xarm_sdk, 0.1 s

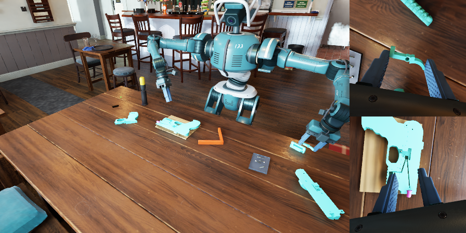R 459 -185 935, 17 43 -89, 89 32 32, 31. L 355 520 853, -10 -30 -95, -18 94 -28, 55. Base. Camera 1281 476 1443, -69 -52 -51, -59 81 -3
right.set_servo_cartesian([458.7, -184.9, 934.9, 160.1, -19.2, 116.3])
right.set_gripper_position(243)
left.set_servo_cartesian([354.8, 520.3, 853.4, -163.7, -8.7, -172.0])
left.set_gripper_position(421)
base.move(0.0, 0.0, 0.0)

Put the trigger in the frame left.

right.set_servo_cartesian([446.5, -167.1, 957.2, 152.1, -21.6, 124.5])
left.set_servo_cartesian([358.6, 474.8, 869.8, -157.4, -14.1, -168.2])
left.set_gripper_position(393)
